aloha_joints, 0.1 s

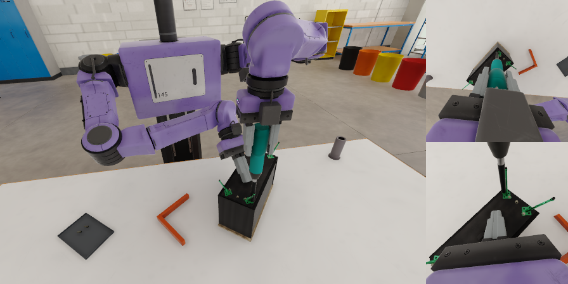R joints 66 4 91 104 -121 -117 -52, 465 110 927, 72 7 -69, 9 -100 -1, 0. L joints 106 28 88 84 -36 -119 82, 535 93 1089, 1 -1 -100, -26 -97 0, 37. Torso joints 759. Base. Camera 824 -102 1334, -79 25 -56, 33 94 -4
[1.855, 0.488, 1.535, 1.471, -0.630, -2.077, 1.439, 0.39, 1.143, 0.074, 1.595, 1.808, -2.112, -2.051, -0.908, 0.00, 0.759, 0.000, 0.000, 0.000]

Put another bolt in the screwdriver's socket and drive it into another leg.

[1.843, 0.490, 1.531, 1.475, -0.647, -2.062, 1.430, 0.00, 1.141, 0.075, 1.594, 1.801, -2.110, -2.042, -0.912, 0.00, 0.759, 0.000, 0.000, 0.000]
